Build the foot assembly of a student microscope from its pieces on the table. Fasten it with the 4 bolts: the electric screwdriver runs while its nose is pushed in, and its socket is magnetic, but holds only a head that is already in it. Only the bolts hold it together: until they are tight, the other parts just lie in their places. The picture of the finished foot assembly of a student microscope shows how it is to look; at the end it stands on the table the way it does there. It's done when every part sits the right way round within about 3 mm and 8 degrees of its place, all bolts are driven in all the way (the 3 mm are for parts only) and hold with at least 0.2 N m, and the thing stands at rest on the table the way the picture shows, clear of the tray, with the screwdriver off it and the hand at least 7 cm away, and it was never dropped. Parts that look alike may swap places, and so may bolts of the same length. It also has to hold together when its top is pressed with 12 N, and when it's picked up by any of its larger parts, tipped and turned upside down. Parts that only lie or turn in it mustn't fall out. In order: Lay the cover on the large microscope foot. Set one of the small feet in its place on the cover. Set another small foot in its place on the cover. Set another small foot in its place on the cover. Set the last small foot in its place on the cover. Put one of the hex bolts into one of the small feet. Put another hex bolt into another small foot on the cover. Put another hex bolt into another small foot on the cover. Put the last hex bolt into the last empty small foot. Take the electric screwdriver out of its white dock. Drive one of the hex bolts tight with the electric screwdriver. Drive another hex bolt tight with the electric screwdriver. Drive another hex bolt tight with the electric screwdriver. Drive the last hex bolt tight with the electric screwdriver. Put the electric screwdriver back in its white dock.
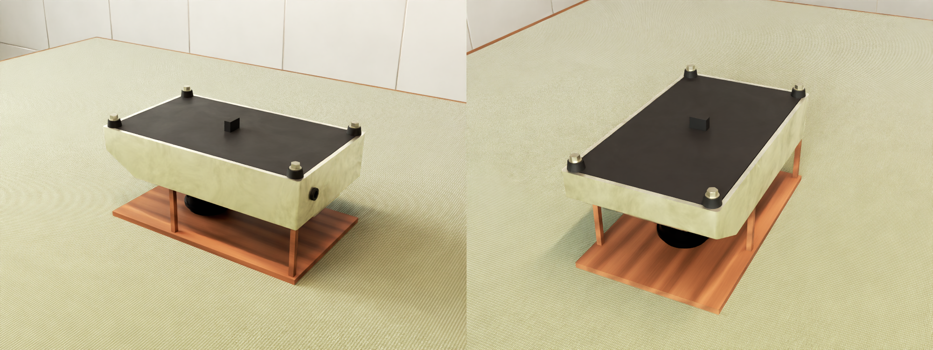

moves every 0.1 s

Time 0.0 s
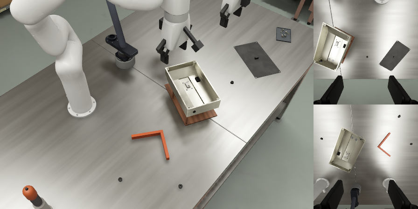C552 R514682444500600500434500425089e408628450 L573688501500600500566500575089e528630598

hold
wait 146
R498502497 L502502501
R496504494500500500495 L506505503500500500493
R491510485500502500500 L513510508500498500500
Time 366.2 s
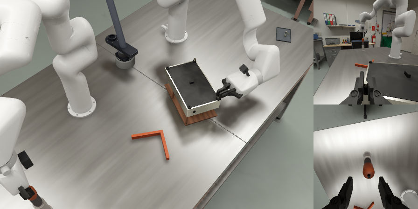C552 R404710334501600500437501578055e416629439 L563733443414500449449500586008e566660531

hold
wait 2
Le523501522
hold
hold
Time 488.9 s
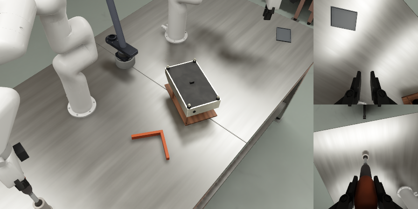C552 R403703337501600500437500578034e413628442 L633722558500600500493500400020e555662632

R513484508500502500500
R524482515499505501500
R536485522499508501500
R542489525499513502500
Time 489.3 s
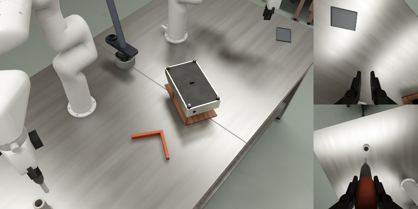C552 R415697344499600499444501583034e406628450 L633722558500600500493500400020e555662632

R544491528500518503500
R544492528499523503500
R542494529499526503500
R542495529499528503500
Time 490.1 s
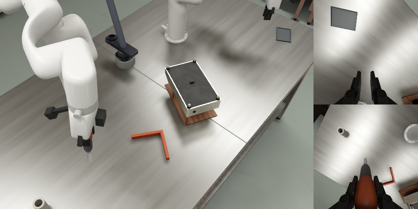C552 R451692367488599502517500599034e404629459 L633722558500600500493500400020e555662632

R547495528502528504500
R546495528502528504500
R544495527502528504500
R546494528502529503500
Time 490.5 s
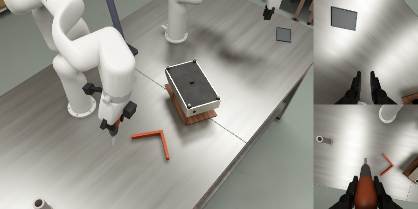C552 R470690379484598510555500584034e411628455 L633722558500600500493500400020e555662632

R544495527503529503500
R544495527504529503500
R544497527504528503500
R544498527504528502500
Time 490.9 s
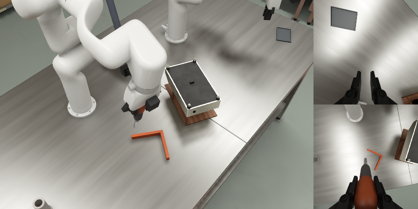C552 R489689391486597521584500554034e419628450 L633722558500600500493500400020e555662632

R544498526504528501500
R544498526504528501500
R544498527504528501500
R546498528504527501500
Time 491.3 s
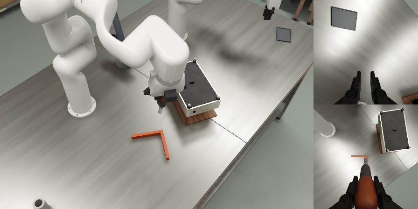C552 R507688403495595531599500516034e425628447 L633722558500600500493500400020e555662632

R545500528503523500500
R544502527503518499500
R540504525502512499500
R533508519501508499500
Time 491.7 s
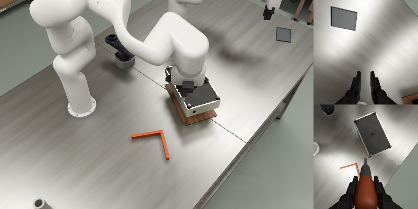C552 R525690414502594534600500493034e430629445 L633722558500600500493500400020e555662632

R524512514500504499500
R513512507500502499500
R505509503
R500505500
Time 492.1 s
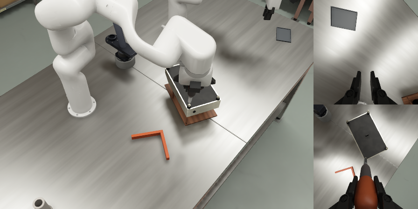C552 R530694417504594534600499490034e433630444 L633722558500600500493500400020e555662632

hold
hold
hold
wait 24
R500500500
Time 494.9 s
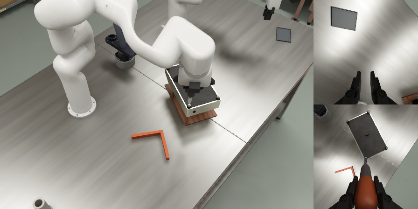C552 R530694417504594534600499490034e433630444 L633722558500600500493500400020e555662632

R500501500
R501503499
R501505499
R501506499
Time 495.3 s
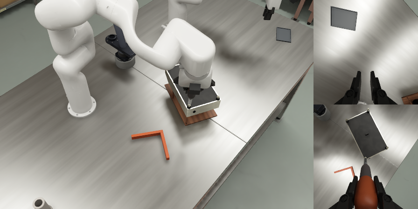C552 R530696416504594534600499490034e433630444 L633722558500600500493500400020e555662632

R500505499
R500504499
R500504499
R501503500
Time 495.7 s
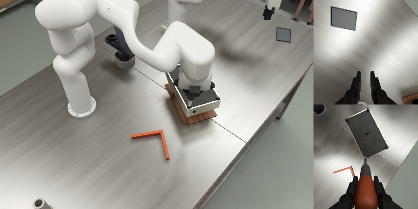C552 R530698416504594534600499490034e433630444 L633722558500600500493500400020e555662632

R501503501
R500503502
R500502503
R500501503
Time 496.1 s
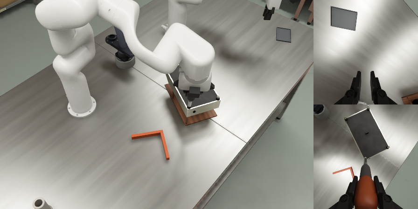C552 R530700417504594534600499490034e433630444 L633722558500600500493500400020e555662632

R501501503
R500502502
R500501502
hold
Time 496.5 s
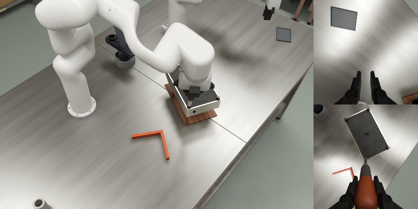C552 R531700418504594534600499490034e433630444 L633722558500600500493500400020e555662632

hold
hold
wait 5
R500500502
R501499507497500501500
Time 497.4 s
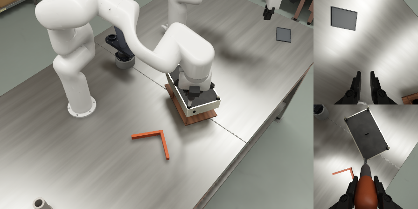C552 R530700418504594534599499490034e433630444 L633722558500600500493500400020e555662632

R502498514493500501500
R503498522487500502500
R503499526485500502500
R503500527484500502500
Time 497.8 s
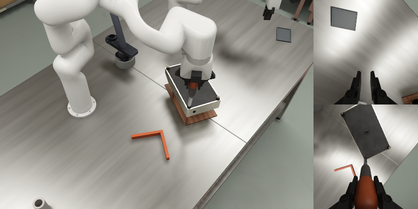C552 R532699426501599514599500490034e430629448 L633722558500600500493500400020e555662632

R502501526484500502500
R502502526484500502500
R502504526484500502500
R502504524484500502500
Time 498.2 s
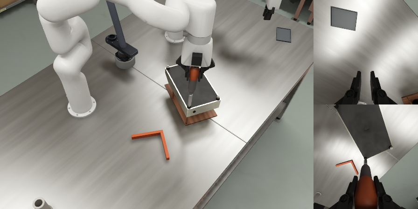C552 R533699436498599488599500489034e427628452 L633722558500600500493500400020e555662632

R502501520487499502500
R501501511
hold
R500501506499500500500
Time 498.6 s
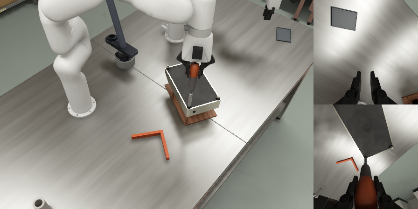C552 R533699438497598480599501489034e428628453 L633722558500600500493500400020e555662632

L500500500
hold
hold
hold
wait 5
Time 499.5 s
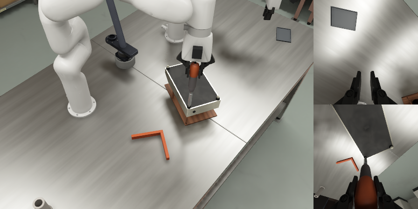C552 R533699439497598480599500489034e428628453 L633722558500600500493500400020e555662632

R500503505
R500505504
R500506504
R500506504500499500500
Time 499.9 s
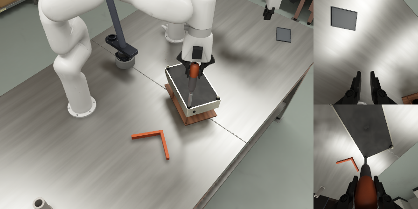C552 R533700439497598480599500489034e428628453 L633722558500600500493500400020e555662632

R500506504
R499506500503499500500
R498505490510500499500
R497504482515500498500
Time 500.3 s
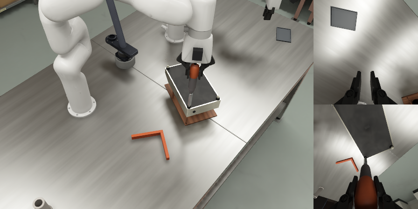C552 R533700437498599484599501490034e428628453 L633722558500600500493500400020e555662632

R496505481516500497500
R497507486511500498500
R498507493
hold
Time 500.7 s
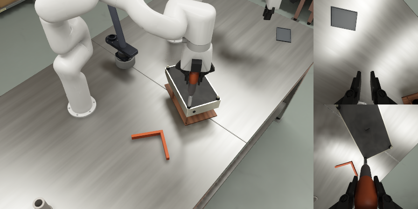C552 R532700431500600500600500490034e427628451 L633722558500600500493500400020e555662632

R499507500
hold
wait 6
R500508500
hold
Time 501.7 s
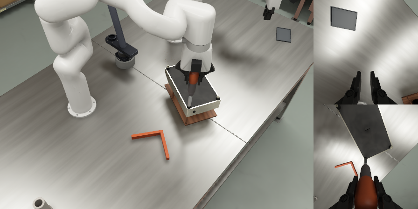C552 R532700431500600500599500490034e427628451 L633722558500600500493500400020e555662632

hold
R499507500
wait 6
R499508500
hold
hold
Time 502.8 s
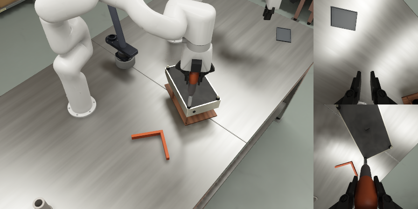C552 R532700431500600500600500490034e427628451 L633722558500600500493500400020e555662632

hold
R499507499
hold
hold
hold
hold
R499508500
hold
hold
R499507500
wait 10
R500505500
R500503500
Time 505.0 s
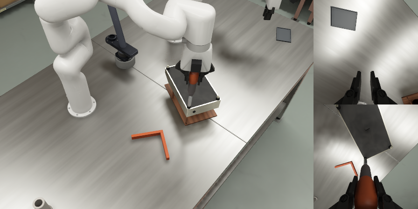C552 R532700431500600500599500490034e427628451 L633722558500600500493500400020e555662632

R500502500
R500502500
hold
R500502500
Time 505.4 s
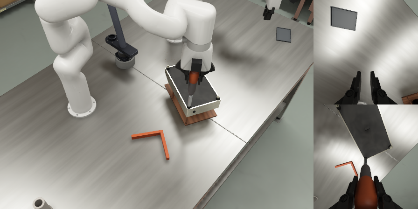C552 R532699431500600500599500490034e427628451 L633722558500600500493500400020e555662632

R500502500
hold
R500502500
hold
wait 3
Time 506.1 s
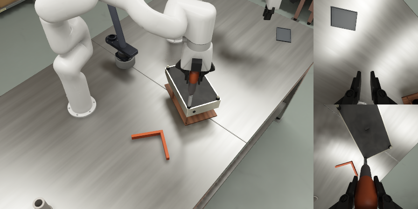C552 R532699431500600500599500490034e427628451 L633722558500600500493500400020e555662632

hold
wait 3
R500503500
R500504500
R500506500
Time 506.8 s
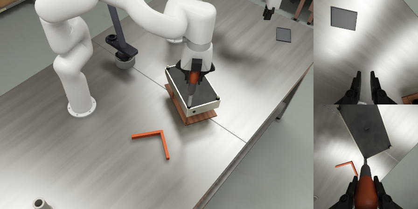C552 R532699431500600500599500490034e428628451 L633722558500600500493500400020e555662632

hold
R500506500
R500506500
hold
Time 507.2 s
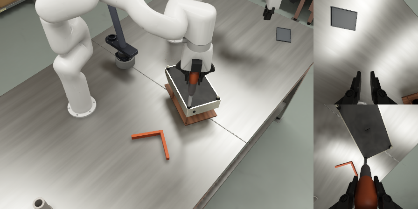C552 R532700431499600500600500490034e428628451 L633722558500600500493500400020e555662632

R500506500
R500507500
hold
hold
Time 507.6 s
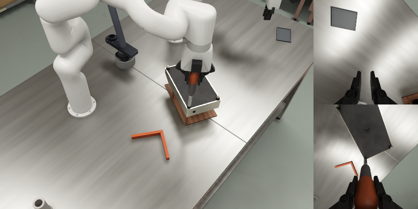C552 R532700431499600500600501490034e428628451 L633722558500600500493500400020e555662632

R500506500
R500507500
hold
hold
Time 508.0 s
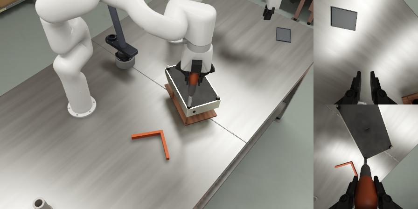C552 R532700431499600500600501490034e428628451 L633722558500600500493500400020e555662632

R500507500
hold
hold
hold
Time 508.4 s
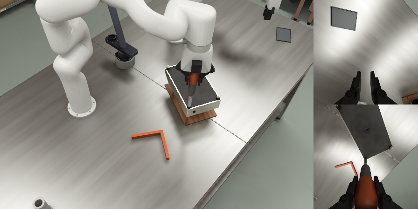C552 R532701431499600500600501490034e428628451 L633722558500600500493500400020e555662632

R500507500
hold
hold
hold
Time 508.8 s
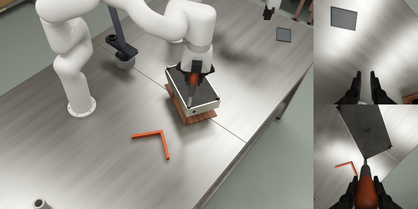C552 R532701431499600500600501490034e428628451 L633722558500600500493500400020e555662632

R500507500
hold
hold
hold
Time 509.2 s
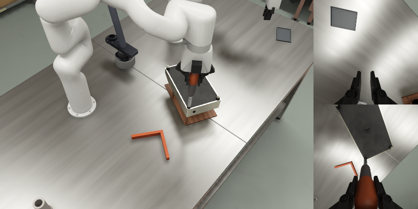C552 R532701431499600500600501490034e428628451 L633722558500600500493500400020e555662632

R500507500
hold
hold
hold
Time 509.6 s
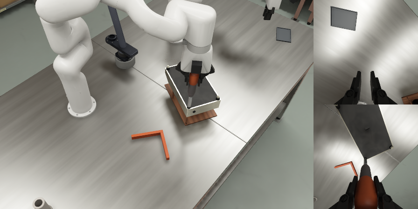C552 R532701431499600500600501490034e428628451 L633722558500600500493500400020e555662632

hold
hold
R500507500
hold
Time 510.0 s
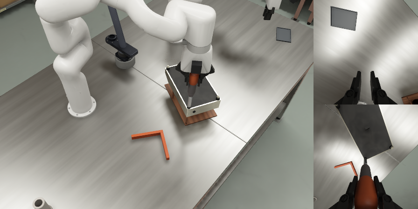C552 R532701431500600500600500490034e428628451 L633722558500600500493500400020e555662632

hold
hold
hold
hold
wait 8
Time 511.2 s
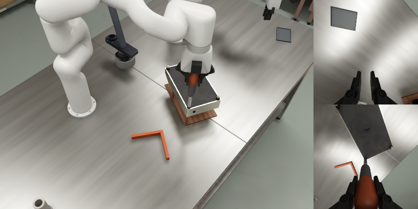C552 R532701431500600500600500490034e428628451 L633722558500600500493500400020e555662632

hold
hold
hold
hold
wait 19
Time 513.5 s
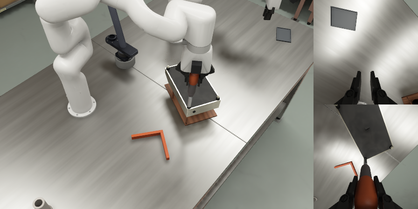C552 R532701431500600500600500490034e428628451 L633722558500600500493500400020e555662632

hold
hold
hold
hold
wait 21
